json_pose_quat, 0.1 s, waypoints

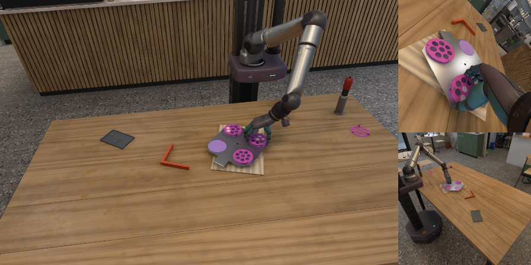R 504 -70 41, -3 -1 -100, -21 -98 2, 75, tips 15 3 125, 21 93 125, 4 94 125, -12 91 121, -28 91 108. Base. Camera 1454 -401 877, -78 5 -62, 10 99 -4
{"arm": {"position": [0.504, -0.070, 0.041], "rotation": [0.007, 0.994, -0.105, -0.014], "gripper": 0.075, "thumb": [0.015, 0.003, 0.125], "index": [0.021, 0.093, 0.125], "middle": [0.004, 0.094, 0.125], "ring": [-0.012, 0.091, 0.121], "little": [-0.028, 0.091, 0.108]}, "base": [0.000, 0.000, 0.000]}

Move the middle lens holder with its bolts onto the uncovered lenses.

{"arm": {"gripper": 0.061, "thumb": [0.015, 0.008, 0.125], "index": [0.021, 0.092, 0.126], "middle": [0.004, 0.092, 0.125], "ring": [-0.013, 0.090, 0.122], "little": [-0.028, 0.091, 0.109]}, "base": [0.000, 0.001, 0.000]}
